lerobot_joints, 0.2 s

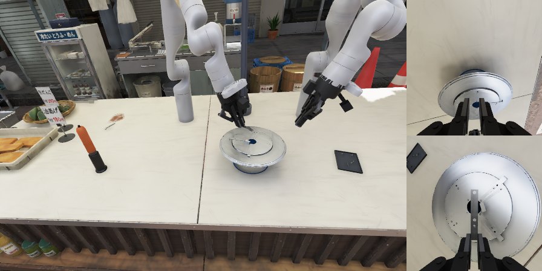R joints 26 20 -1 113 -28 41 26, 395 -54 181, 1 36 -93, 53 -80 -30, 8. L joints 1 20 -8 108 -28 53 -65, 443 152 212, -1 -42 -91, 96 -25 11, 14. Camera 1041 -112 574, -81 -11 -58, -8 99 -8
{"right_j1.pos": 25.9, "right_j2.pos": 19.6, "right_j3.pos": -0.7, "right_j4.pos": 113.1, "right_j5.pos": -28.3, "right_j6.pos": 40.8, "right_j7.pos": 25.7, "right_grip.pos": 10, "left_j1.pos": 0.6, "left_j2.pos": 19.8, "left_j3.pos": -8.4, "left_j4.pos": 107.7, "left_j5.pos": -27.8, "left_j6.pos": 53.0, "left_j7.pos": -65.4, "left_grip.pos": 17}

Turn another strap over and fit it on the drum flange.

{"right_j1.pos": 37.2, "right_j2.pos": 19.7, "right_j3.pos": 7.3, "right_j4.pos": 111.9, "right_j5.pos": -25.8, "right_j6.pos": 41.7, "right_j7.pos": 12.4, "right_grip.pos": 0, "left_j1.pos": 0.4, "left_j2.pos": 20.0, "left_j3.pos": -7.6, "left_j4.pos": 108.8, "left_j5.pos": -25.4, "left_j6.pos": 52.0, "left_j7.pos": -63.9, "left_grip.pos": 17}
